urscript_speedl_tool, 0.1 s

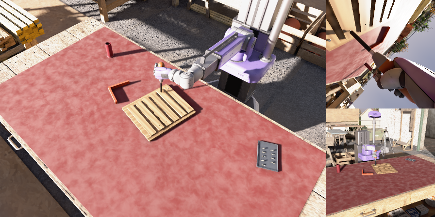R -27 927 1060, -18 10 98, -95 23 -19, 0, tips 36 66 101, 19 31 73, 6 29 74, -8 26 69, -20 27 70. Base. Camera 1092, 0 77 63, 100 0 0

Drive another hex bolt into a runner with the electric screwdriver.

speedl(in_tool([0.004, -0.001, 0.007, 0.00, 0.00, 0.00]), a=5)
rq_move(255)
set_thumb([0.000, 0.000, 0.000])
set_index([0.000, 0.000, 0.000])
set_middle([0.000, 0.000, 0.000])
set_ring([0.000, 0.000, 0.000])
set_little([0.000, 0.000, 0.000])
set_base([0.000, 0.000, 0.00])
